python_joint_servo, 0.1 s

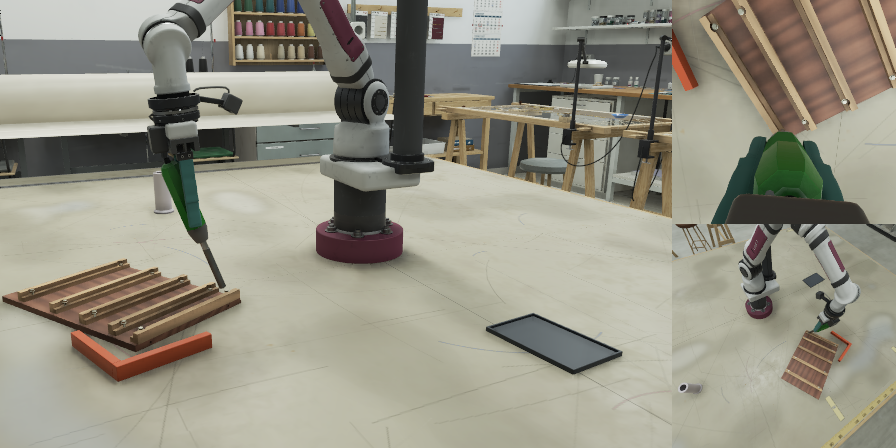R joints -22 30 98 -16 68 6, 362 157 147, -9 0 -100, -8 -100 0, 29. Camera 574 1058 379, -43 -87 -26, -90 44 0
arm.servo_j([-0.382, 0.521, 1.702, -0.274, 1.185, 0.107])
arm.gripper.move(0.029)

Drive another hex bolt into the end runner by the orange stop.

arm.servo_j([-0.386, 0.522, 1.723, -0.264, 1.158, 0.117])
arm.gripper.move(0.000)
